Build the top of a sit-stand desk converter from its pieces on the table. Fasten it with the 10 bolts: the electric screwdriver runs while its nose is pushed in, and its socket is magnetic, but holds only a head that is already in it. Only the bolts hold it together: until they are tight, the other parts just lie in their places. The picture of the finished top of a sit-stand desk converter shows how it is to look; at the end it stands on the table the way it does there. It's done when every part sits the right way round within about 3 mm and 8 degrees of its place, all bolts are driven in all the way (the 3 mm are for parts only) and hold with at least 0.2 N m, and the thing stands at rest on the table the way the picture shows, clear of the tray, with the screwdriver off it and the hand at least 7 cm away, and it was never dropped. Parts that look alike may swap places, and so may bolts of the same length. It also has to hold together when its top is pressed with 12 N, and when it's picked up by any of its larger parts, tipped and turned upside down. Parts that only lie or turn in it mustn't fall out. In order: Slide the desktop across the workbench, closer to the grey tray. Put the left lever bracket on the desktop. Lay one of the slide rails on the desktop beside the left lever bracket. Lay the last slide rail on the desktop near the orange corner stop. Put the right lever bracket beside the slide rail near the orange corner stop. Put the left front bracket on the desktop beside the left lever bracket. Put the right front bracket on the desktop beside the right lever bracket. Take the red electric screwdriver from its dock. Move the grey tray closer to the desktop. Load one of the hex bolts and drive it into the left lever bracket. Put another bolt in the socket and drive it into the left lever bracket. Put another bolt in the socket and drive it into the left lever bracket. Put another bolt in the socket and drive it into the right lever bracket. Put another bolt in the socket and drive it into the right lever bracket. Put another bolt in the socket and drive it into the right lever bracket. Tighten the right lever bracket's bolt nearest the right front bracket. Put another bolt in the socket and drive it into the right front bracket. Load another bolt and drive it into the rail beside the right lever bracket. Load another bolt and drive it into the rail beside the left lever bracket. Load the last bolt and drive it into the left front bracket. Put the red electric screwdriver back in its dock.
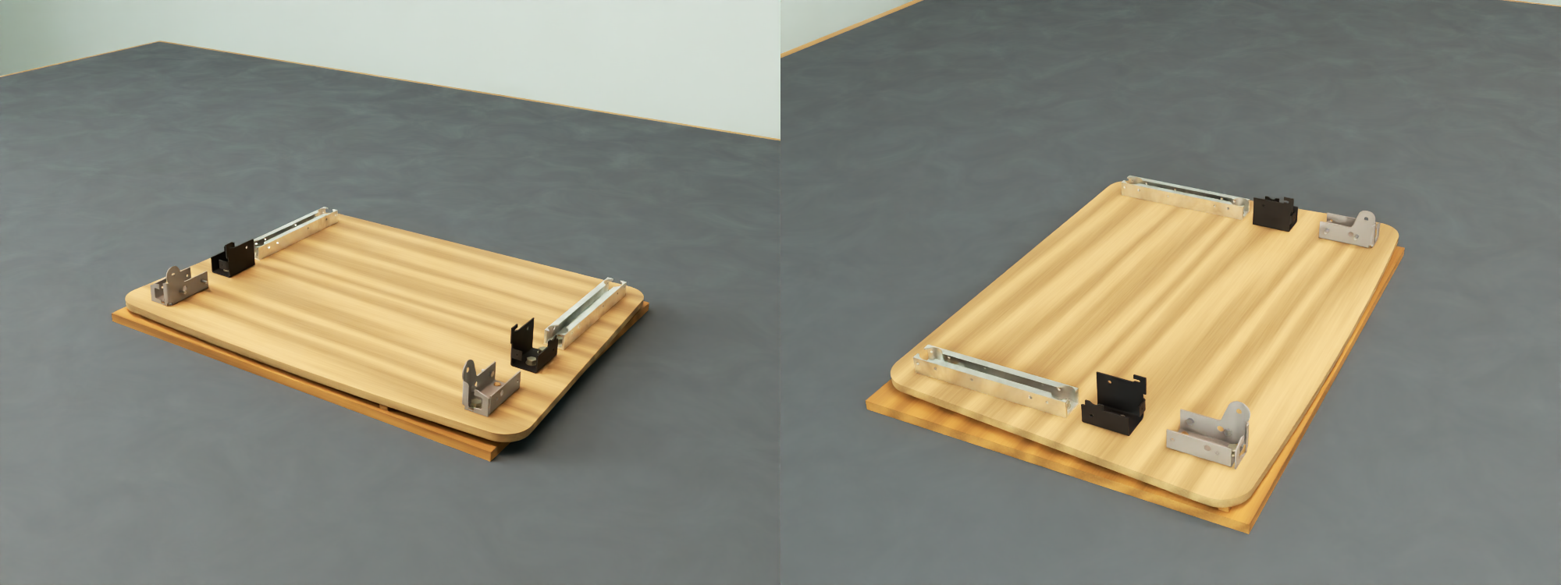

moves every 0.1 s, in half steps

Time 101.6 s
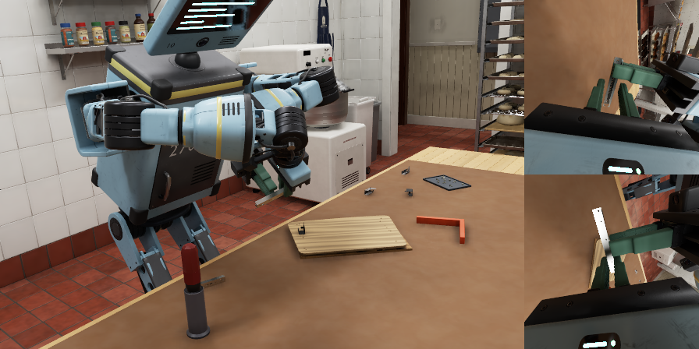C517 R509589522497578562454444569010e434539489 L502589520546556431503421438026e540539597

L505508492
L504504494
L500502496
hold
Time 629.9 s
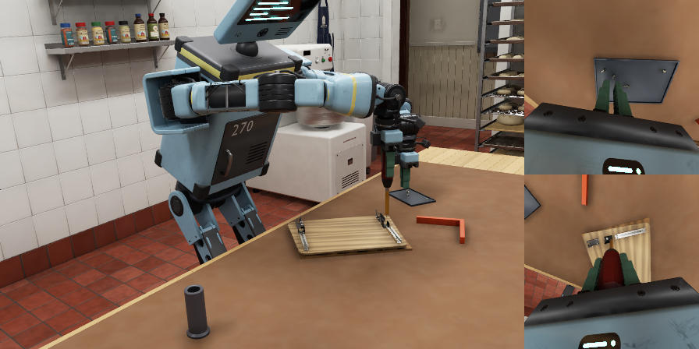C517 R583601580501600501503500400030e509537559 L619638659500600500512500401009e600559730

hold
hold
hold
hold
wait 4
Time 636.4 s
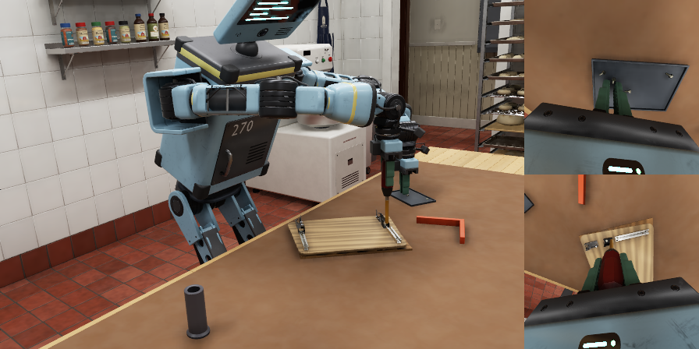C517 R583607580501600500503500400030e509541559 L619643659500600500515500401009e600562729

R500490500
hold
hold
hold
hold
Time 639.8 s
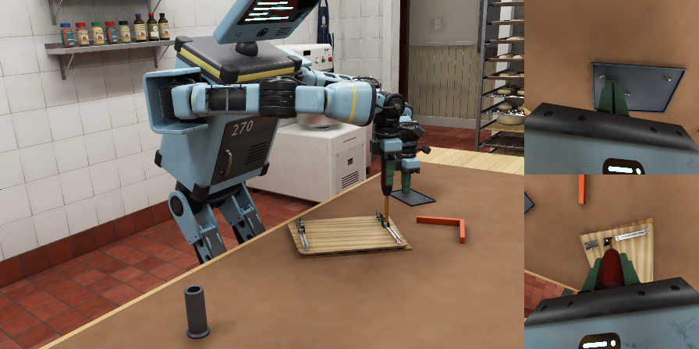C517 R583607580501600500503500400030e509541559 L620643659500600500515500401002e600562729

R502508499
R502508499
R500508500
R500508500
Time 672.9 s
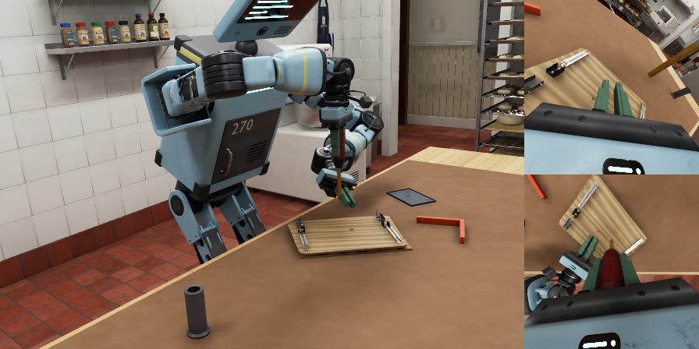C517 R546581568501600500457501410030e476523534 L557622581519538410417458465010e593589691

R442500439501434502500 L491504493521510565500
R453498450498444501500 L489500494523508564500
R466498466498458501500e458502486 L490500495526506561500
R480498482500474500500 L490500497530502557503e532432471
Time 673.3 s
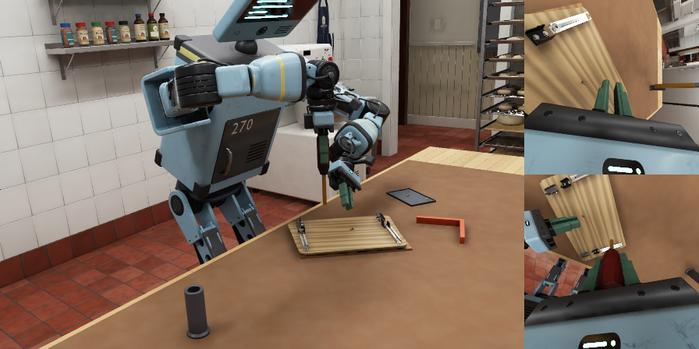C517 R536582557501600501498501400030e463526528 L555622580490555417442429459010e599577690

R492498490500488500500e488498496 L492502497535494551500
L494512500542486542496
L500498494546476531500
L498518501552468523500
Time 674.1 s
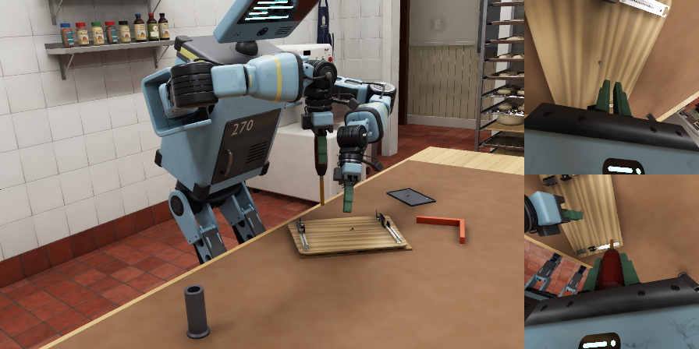C517 R535582556501600501504501400030e462526527 L555626579484589457500457410008e599561666

L503510501547454499500e468480427
L503512501545454495500
L503512501538458494500
L501516502530466495500
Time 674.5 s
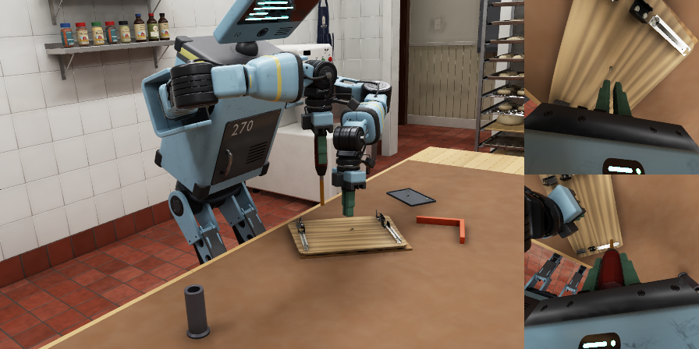C517 R535582556501600501503501400030e462526527 L555629579496599490537492407008e591558652

L501520502519478495500
L501524502509488496500
L502520499504496499500
L502514499502500499500
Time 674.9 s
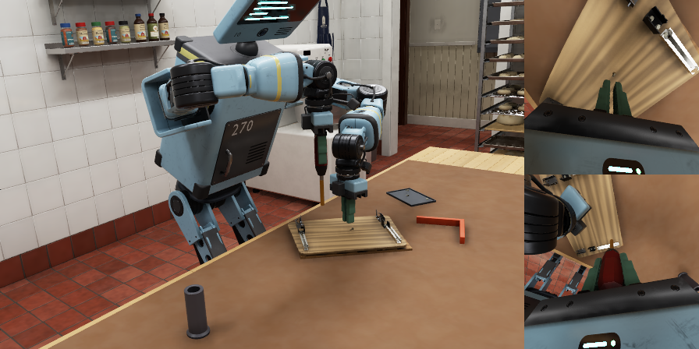C517 R535582556501600501503501400030e462526527 L555633579499600499547500412008e587560647

L500506500
hold
hold
L500500500
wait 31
L500502500
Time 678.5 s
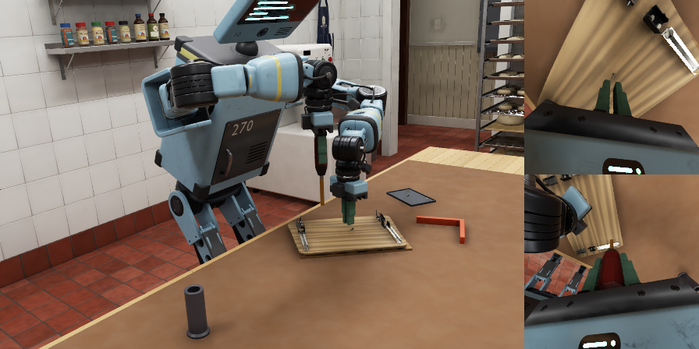C517 R535582556501600501503501400030e462526527 L555634579500600500547500412008e587561647

L500506500500508500500
L498508501500516500500
L498510501500518500500
L499512503500518500500
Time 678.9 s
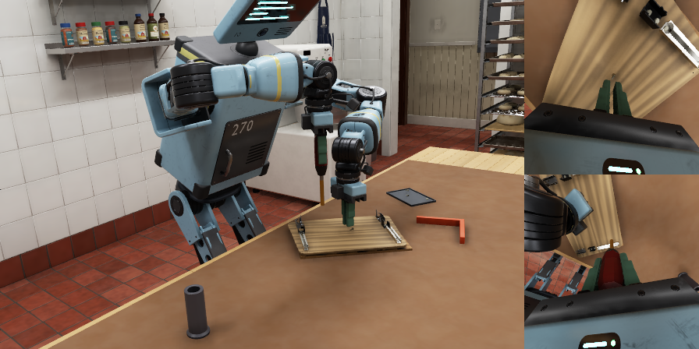C517 R535582556501600501503501400030e462526527 L555636579500600500540500408008e586562647

L499512503500514500500
L500510500500510500500
L499510498500506500500
L500512500
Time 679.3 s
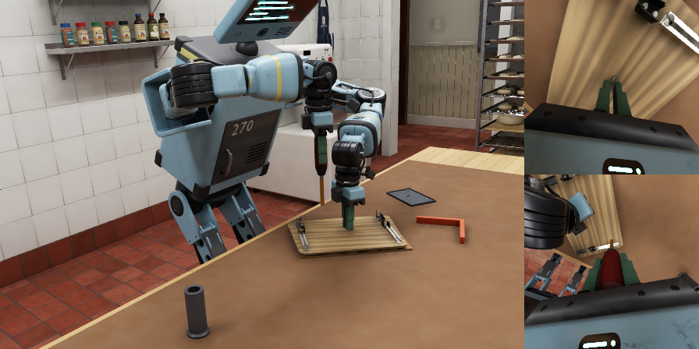C517 R535582556501600501503501400030e462526527 L555638579499600500530500405008e586563647

L501512502
L503510501
L502510499e499498496
L500500500e500500500
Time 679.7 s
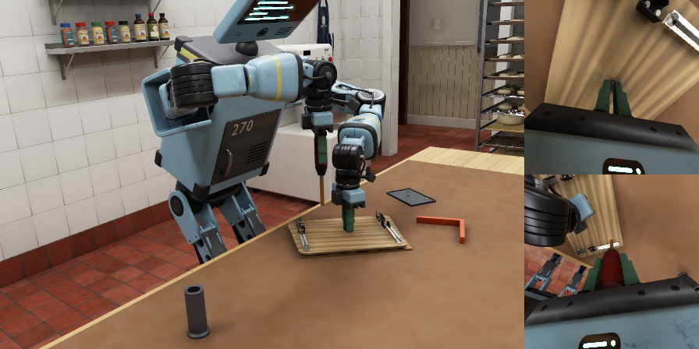C517 R535582556501600501503501400030e462526527 L555640579499600500530500405008e585563646

L500500500
hold
hold
hold
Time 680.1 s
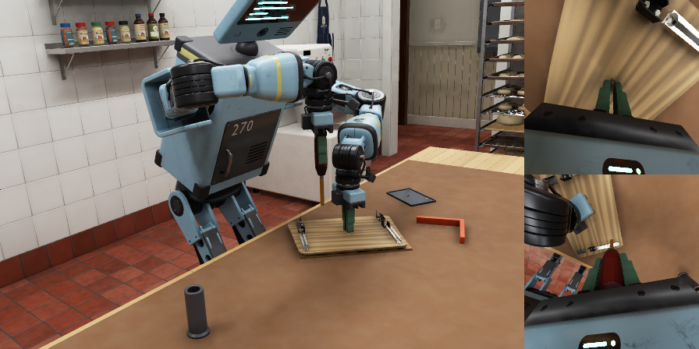C517 R535582556501600501503501400030e462526527 L555640579500600500530500405008e585564647

hold
L500500500500500500503
L499500498500500500503
L499500498500500500496
hold
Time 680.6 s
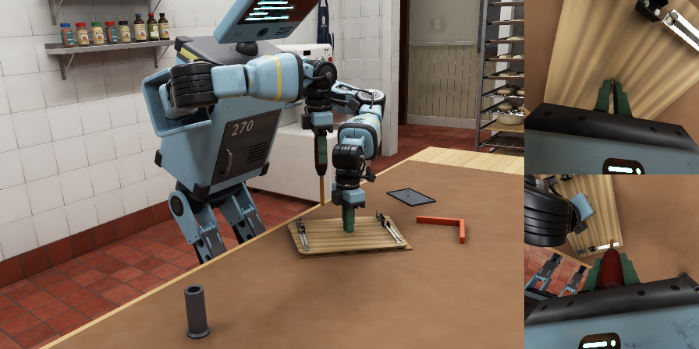C517 R535582556501600501503501400030e462526527 L555640579500600500530500405003e585564646

hold
hold
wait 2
L501500502
L503500503
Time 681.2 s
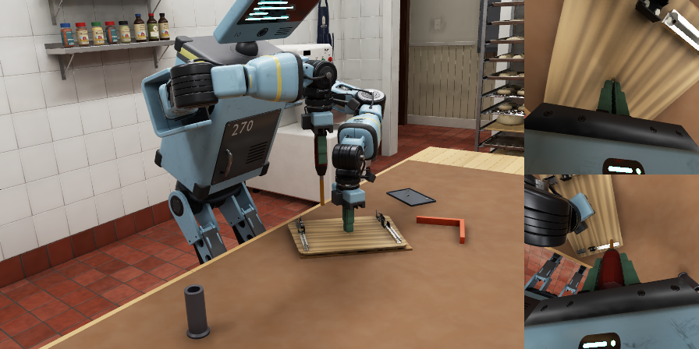C517 R535582556501600501503501400030e462526527 L555640579500600500530500405003e585564646

L508500503
hold
L503502501500500500495
hold
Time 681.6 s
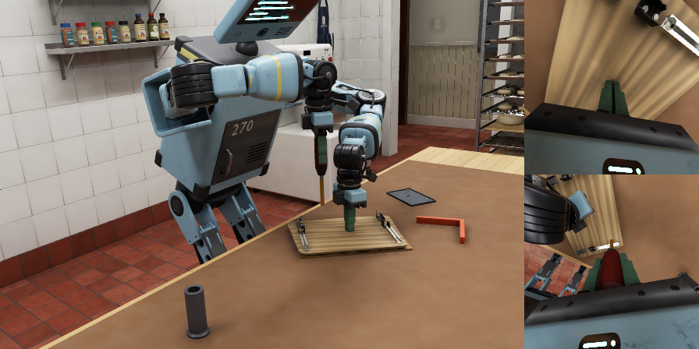C517 R535582556501600501503501400030e462526527 L556640579499600500530500405002e586564647

hold
hold
hold
hold
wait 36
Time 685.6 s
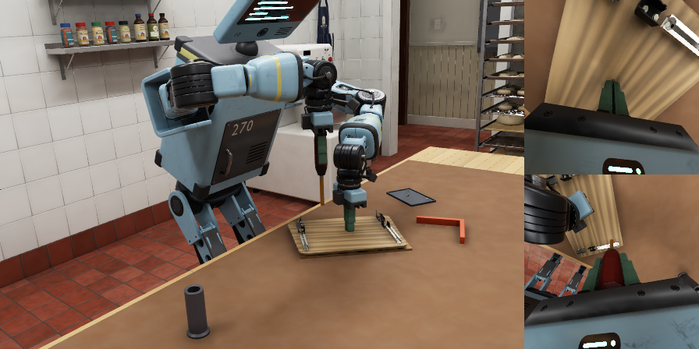C517 R535582556501600501503501400030e462526527 L556640579500600500530500405002e586564647

R503494501 L500498500
R505490502 L503492501
R514484509 L503480501497502499500
R531480518 L503470501
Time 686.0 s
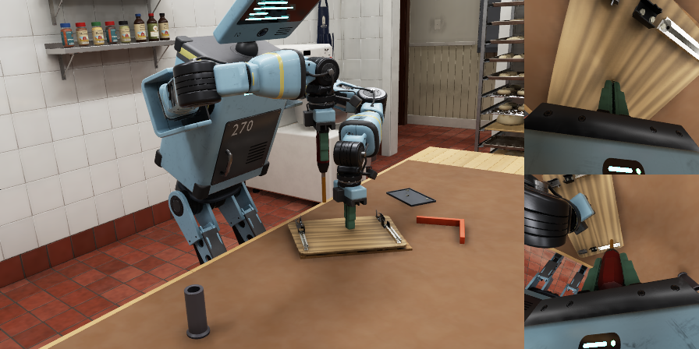C517 R537579557501600501503501400030e464525528 L557637580500600499530499404002e587563648

R550484530 L509464501492510495500
R566494539 L515468501483520489500
R576500546e576494537 L524478501476528481500
R581498550 L529486504469538475500
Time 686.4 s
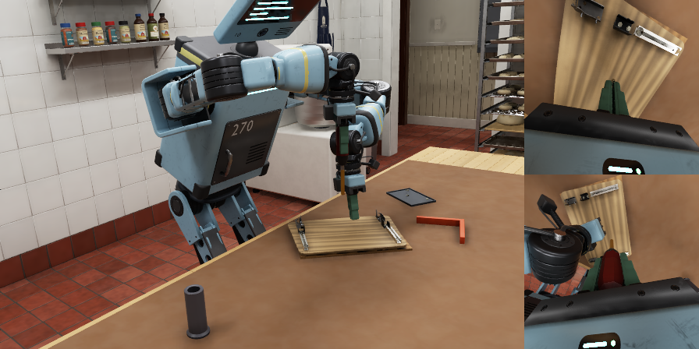C517 R552578566500600501504501400030e478524534 L561631580509598484512483402002e591558652

R582498552 L532490505466544468500
R584500551 L534490506465544464500
R583500548e575502561 L534492506468542461500
R582498546 L534490506469542458500e521490539
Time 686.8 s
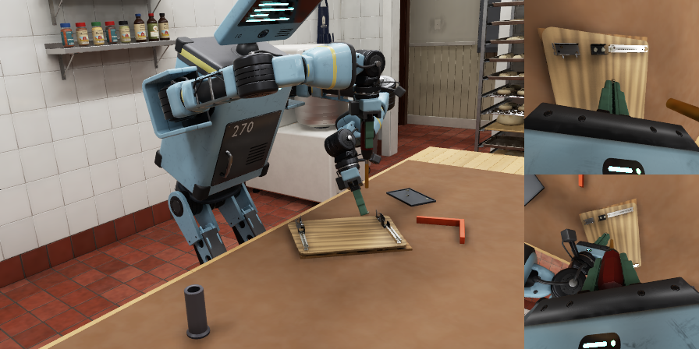C517 R570579577500600501503501400030e496524547 L568630581525585454472462412002e598556662

R577500545 L533488507471540453500
R570500542 L536480505470536449500
R553516533 L534492510474532448500
R538514520 L535484508475530445500
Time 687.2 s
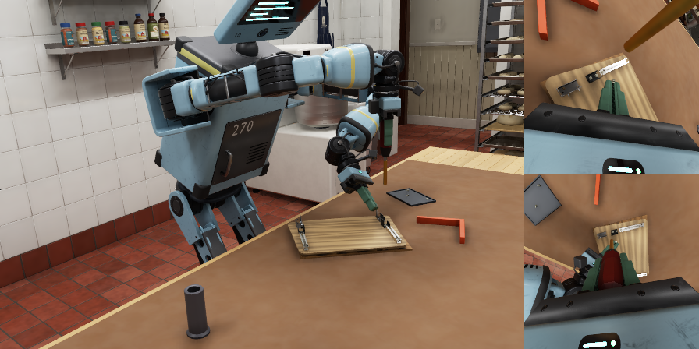C517 R584580586500600501503501400030e509527562 L576626583538560430435464433002e601556670

R519512510 L534484510476526443500
R506508504 L534482510477522440500e503530529
R500504500 L531482509478518442500e500546539
L527486509481514450500e499550541
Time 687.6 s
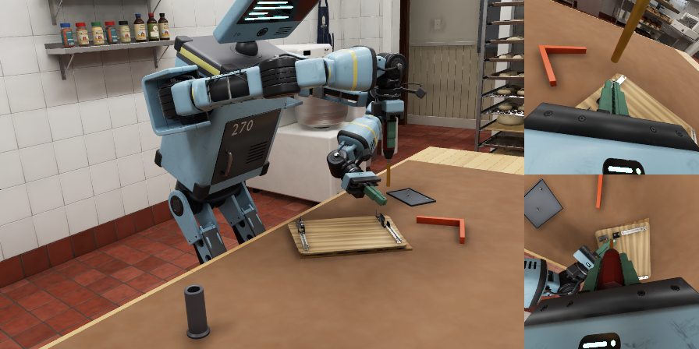C517 R586582586501600500503500400030e511528565 L583623586545529416414488450002e602563677

R500500500 L520490507485510461500
L512492504490504474500e498524516
L507494502494502485500
hold
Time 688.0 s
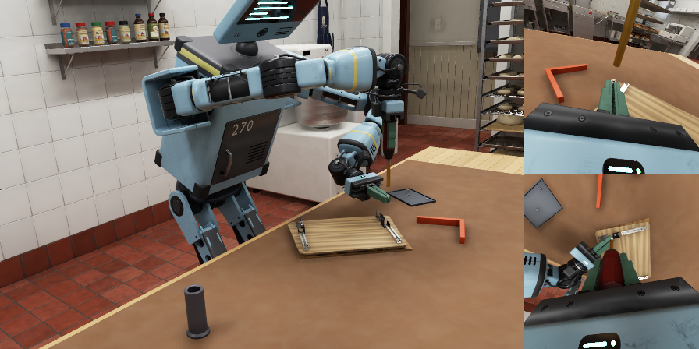C517 R586582586501600500503500400030e511528565 L585621587546516413411500454002e602568682

hold
hold
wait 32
R500502500
R502508499
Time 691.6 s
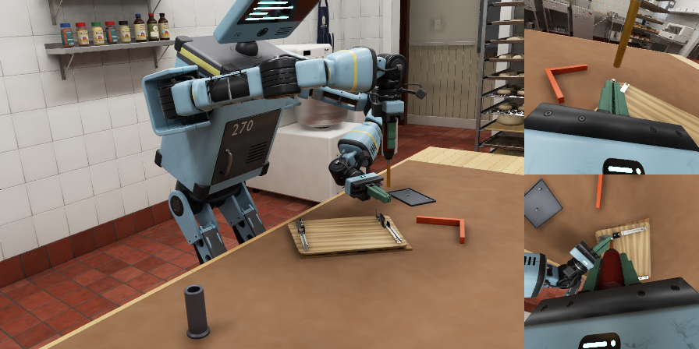C517 R586583586501600500503500400030e511529565 L585621587546516413411500454002e602568682

R501516497
R499520498
R500522500
R500518500
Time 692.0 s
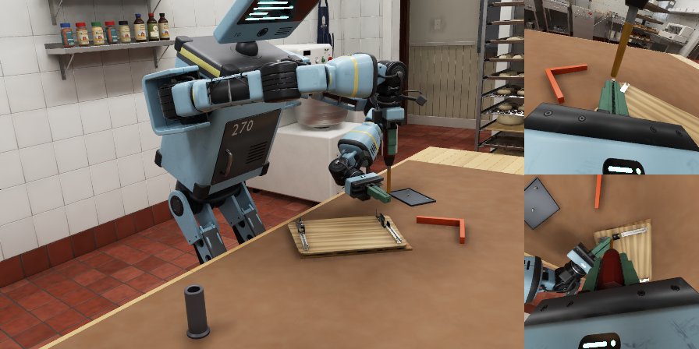C517 R586588586501600501503501400030e511531564 L585621587546516413411500454002e602568682

R498512501
R498506501
R500504500500494500500 L500498500
R502506499500484500500 L500496500
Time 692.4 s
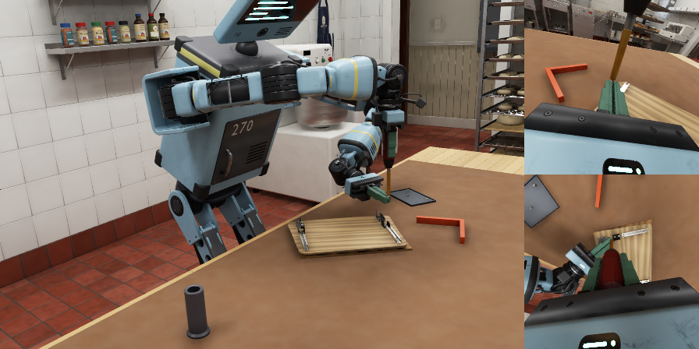C517 R586589586501600501507501400030e511532564 L585622587546517413411500454002e602568682

R502504499500472500500
R501504502500462500500
R500504504497456499500
R498504505499454498500e499498498
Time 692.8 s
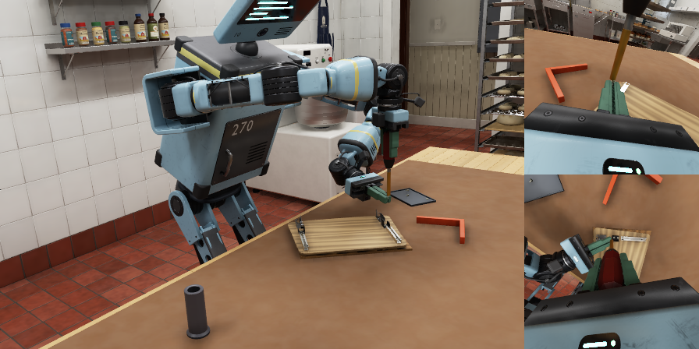C517 R586589587501600500536500407030e512533564 L586622587546517413411500453002e602568682

R497504503500458500500
R497504499500466500500
R497506499500478500500
R499504498500494500500
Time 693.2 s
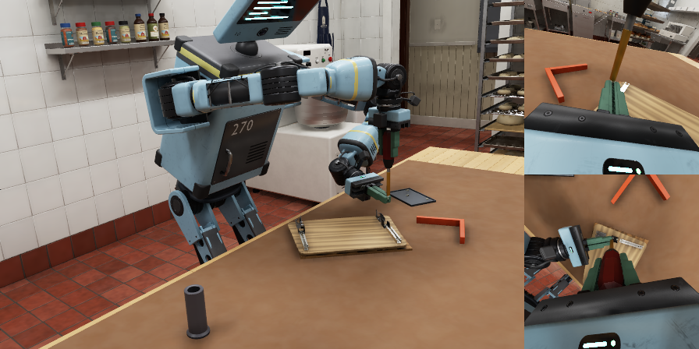C517 R586589587501600500554500416030e511533564 L585622587546517413411500454002e602568682

R500504500500518500500
R500504500500548500500
R500506500501574502500e501496502
R500504500503588501500
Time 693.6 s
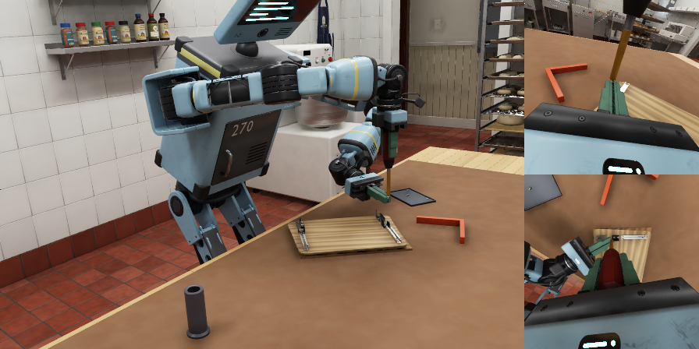C517 R586589586500600500516500401030e511532564 L585622587546517413411500454002e602568682

R500502500502594499500
R500500500500596500500e499492503
R500506500501596502500
R500506500502596499500e499494503
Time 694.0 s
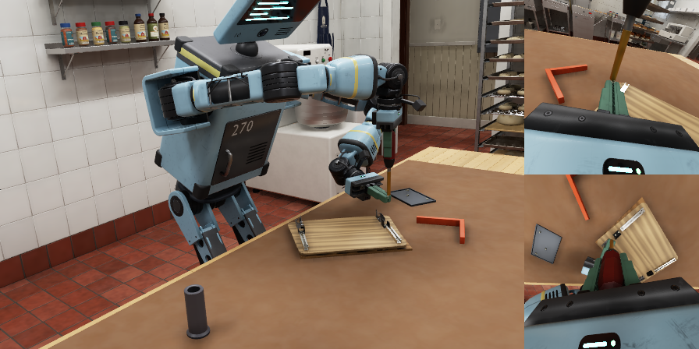C517 R586589586500600500446501416030e511531565 L585622587546516413411500454001e602568682

R498506501502580499500 Le498504501
R500502500500540500500
Re502502499
Le500496500
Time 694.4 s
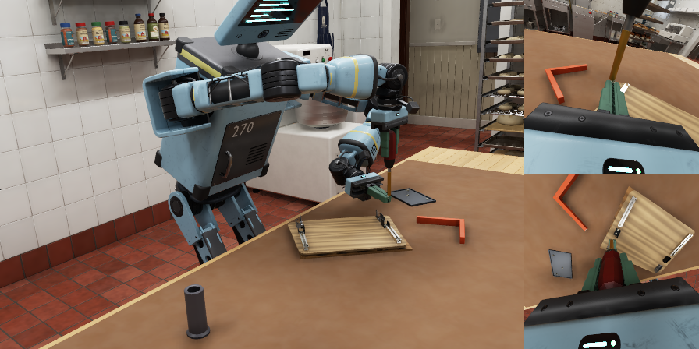C517 R586589586501600500426501433030e511530564 L586621587546516413411500454001e602569682

hold
hold
hold
hold
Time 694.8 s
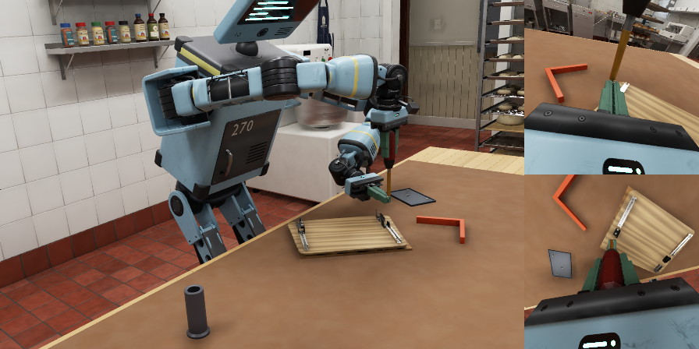C517 R586589586501600500426501433030e511529565 L585622587546516413411500454001e602569682

hold
hold
hold
hold
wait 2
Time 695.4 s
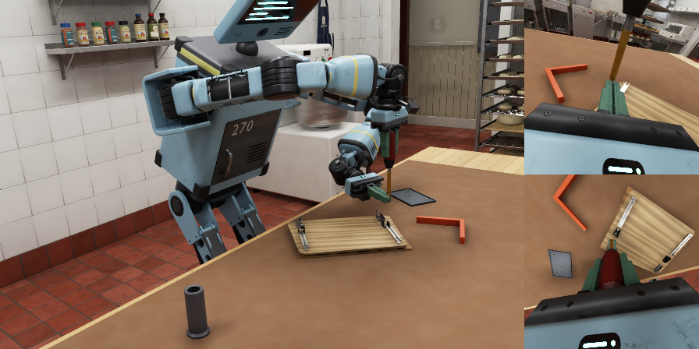C517 R586589586501600500426501433030e511529565 L585621587546516413411500454001e602569682

hold
hold
hold
hold
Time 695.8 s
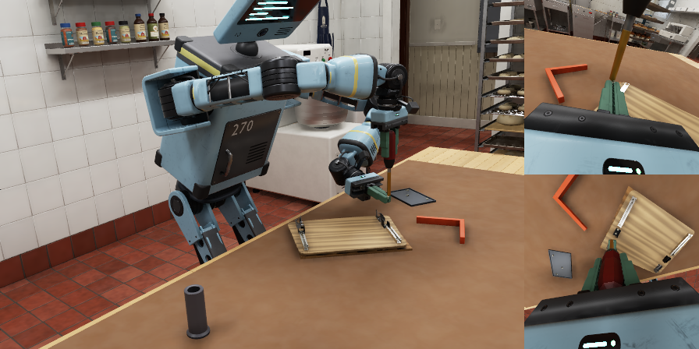C517 R586589586501600500426501433030e511529565 L585621587546516413411500454001e602569682

hold
hold
hold
hold
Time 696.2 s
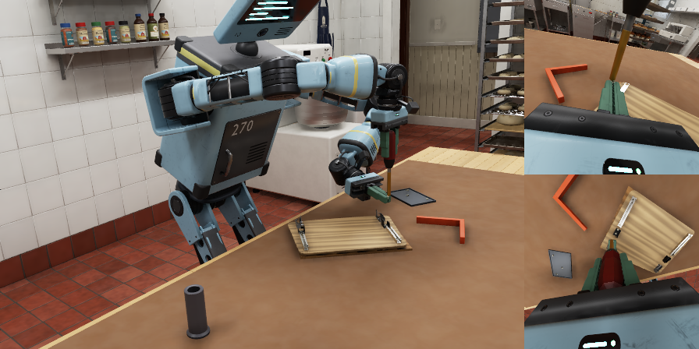C517 R586589586501600500426501433030e511529565 L585621587546516413411500453001e602569682

hold
hold
hold
hold
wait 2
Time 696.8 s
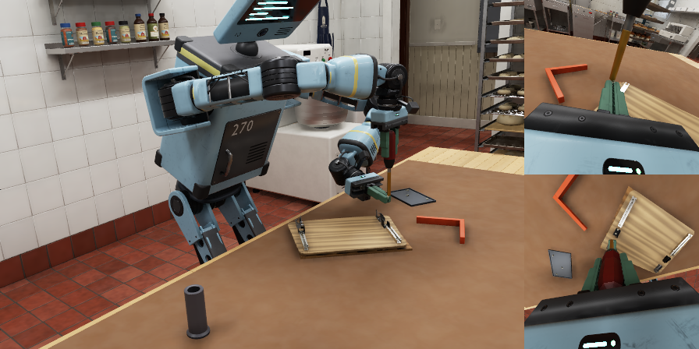C517 R586589586501600500426501433030e511529565 L585621587546516413411500454001e602569682

R498504501500506500500
R500502500500516500500
R500502500502526499500
R501504502502538499500
